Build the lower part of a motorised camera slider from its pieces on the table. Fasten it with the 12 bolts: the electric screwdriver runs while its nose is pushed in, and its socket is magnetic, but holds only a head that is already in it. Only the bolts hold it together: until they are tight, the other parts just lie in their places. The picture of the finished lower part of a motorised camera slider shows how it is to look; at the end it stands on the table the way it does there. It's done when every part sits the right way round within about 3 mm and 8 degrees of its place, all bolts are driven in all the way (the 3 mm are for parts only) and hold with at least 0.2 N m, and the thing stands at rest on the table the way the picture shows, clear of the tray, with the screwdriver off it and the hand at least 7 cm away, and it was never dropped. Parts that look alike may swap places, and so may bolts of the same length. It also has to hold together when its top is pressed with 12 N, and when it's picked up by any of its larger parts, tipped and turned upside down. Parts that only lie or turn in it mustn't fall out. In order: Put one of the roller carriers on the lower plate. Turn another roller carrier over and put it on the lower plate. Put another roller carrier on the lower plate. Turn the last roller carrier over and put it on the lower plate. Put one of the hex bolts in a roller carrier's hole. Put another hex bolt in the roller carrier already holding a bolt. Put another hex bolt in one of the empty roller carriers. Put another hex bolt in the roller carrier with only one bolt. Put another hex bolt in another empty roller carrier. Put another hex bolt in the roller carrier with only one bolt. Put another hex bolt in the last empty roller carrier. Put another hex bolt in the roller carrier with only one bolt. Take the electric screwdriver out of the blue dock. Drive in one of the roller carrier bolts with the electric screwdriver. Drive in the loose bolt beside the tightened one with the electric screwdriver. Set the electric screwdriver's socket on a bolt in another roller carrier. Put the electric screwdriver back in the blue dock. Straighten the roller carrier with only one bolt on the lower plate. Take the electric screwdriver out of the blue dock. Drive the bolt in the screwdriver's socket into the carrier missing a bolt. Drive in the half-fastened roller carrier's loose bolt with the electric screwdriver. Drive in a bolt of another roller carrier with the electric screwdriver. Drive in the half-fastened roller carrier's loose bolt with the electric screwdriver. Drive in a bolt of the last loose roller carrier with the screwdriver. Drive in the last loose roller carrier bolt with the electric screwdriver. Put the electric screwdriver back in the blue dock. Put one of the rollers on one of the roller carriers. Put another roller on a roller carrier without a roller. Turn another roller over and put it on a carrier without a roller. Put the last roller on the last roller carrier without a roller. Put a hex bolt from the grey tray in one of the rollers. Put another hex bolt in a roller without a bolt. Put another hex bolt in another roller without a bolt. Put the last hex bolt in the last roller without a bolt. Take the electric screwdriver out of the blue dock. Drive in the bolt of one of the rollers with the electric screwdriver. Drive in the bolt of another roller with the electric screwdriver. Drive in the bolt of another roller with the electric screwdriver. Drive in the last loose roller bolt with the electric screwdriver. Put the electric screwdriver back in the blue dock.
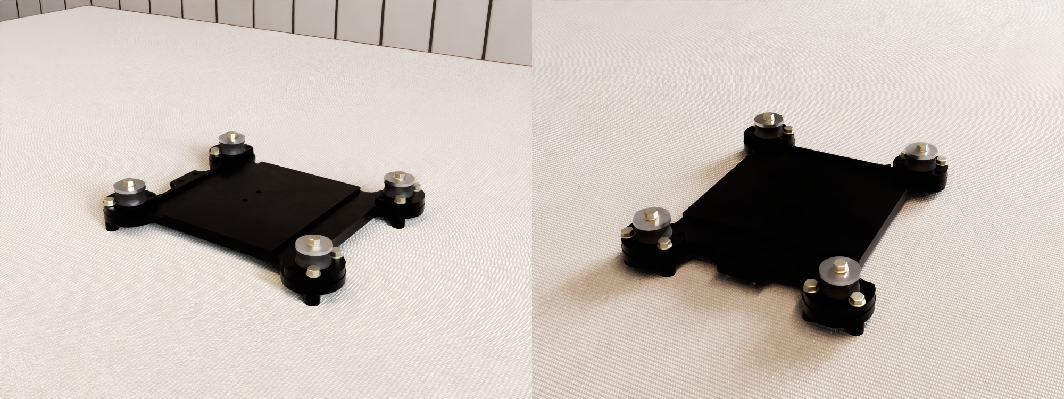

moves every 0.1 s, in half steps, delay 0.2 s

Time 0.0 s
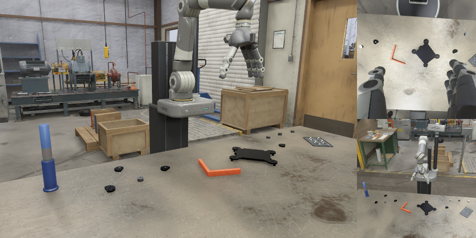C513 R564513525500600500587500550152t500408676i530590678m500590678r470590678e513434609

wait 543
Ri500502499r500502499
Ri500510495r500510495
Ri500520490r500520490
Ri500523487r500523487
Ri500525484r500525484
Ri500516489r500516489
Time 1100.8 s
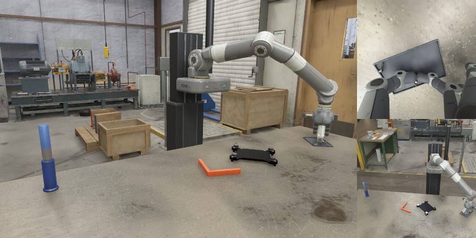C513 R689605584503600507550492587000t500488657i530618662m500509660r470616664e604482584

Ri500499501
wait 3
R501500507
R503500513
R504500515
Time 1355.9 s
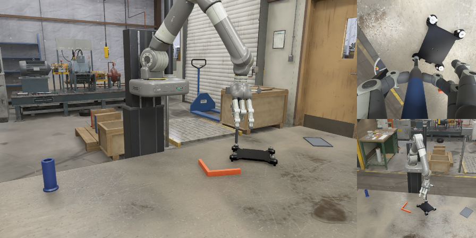C513 R569568548498600500507501400023t500474657i530594676m500520660r470594676e517422578

hold
hold
hold
hold
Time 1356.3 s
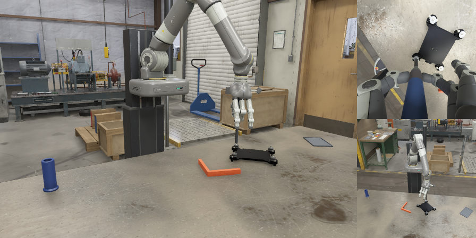C513 R569568548498600500507501400023t500474657i530594676m500520660r470594676e517422578

hold
hold
hold
hold
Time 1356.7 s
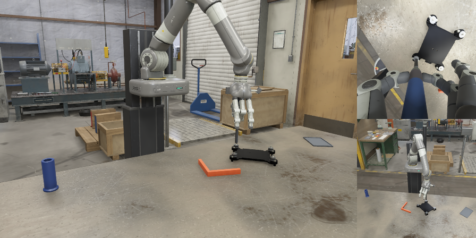C513 R569568548498600500507501400023t500474657i530594676m500520660r470594676e517422578

hold
hold
hold
hold
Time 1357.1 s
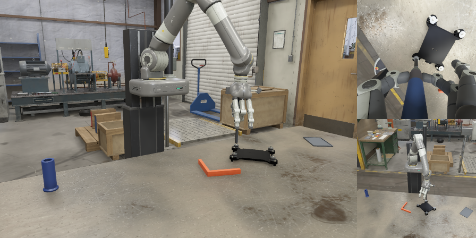C513 R569568548498600500507501400023t500474657i530594676m500520660r470594676e517422578

hold
hold
hold
hold
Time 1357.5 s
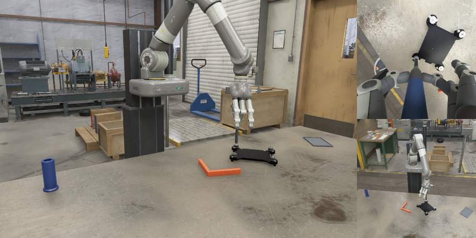C513 R569568548498600500507501400023t500474657i530594676m500520660r470594676e517422578

hold
hold
hold
hold
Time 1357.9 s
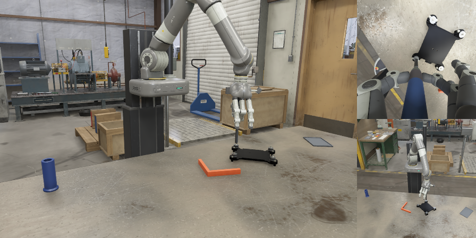C513 R569568548498600500507501400023t500474657i530594676m500520660r470594676e517422578

hold
hold
hold
hold
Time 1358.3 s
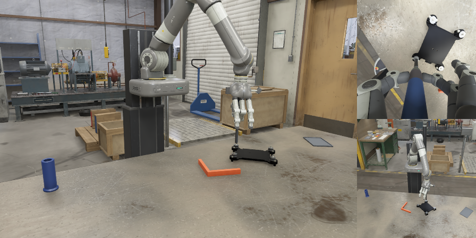C513 R569568548498600500507501400023t500474657i530594676m500520660r470594676e517422578

hold
hold
hold
hold
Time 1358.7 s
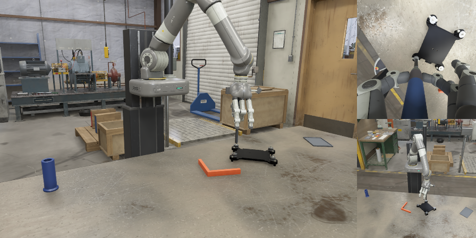C513 R569568548498600500507501400023t500474657i530594676m500520660r470594676e517422578

hold
hold
hold
hold
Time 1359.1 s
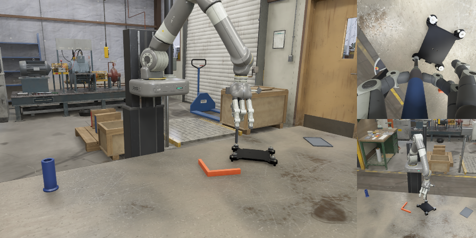C513 R569568548498600500507501400023t500474657i530594676m500520660r470594676e517422578

hold
hold
hold
hold
